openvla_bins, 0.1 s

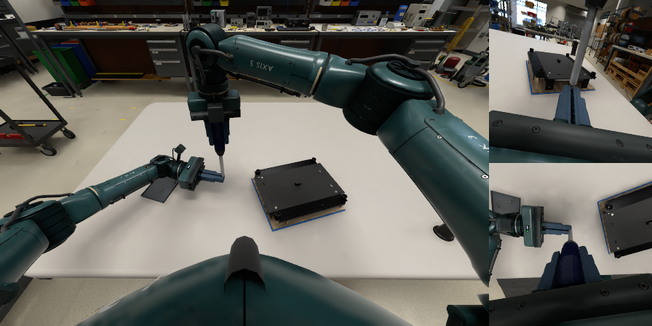R -68 -63 460, -1 71 70, 99 -11 13, 29. L -79 49 573, 98 17 -7, -17 70 -70, 2. Base. Head 0 45. Camera 1288, 0 -71 -71

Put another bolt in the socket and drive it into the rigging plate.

127 128 129 128 128 128 0 128 128 128 128 128 128 13 128 128 128 128 128
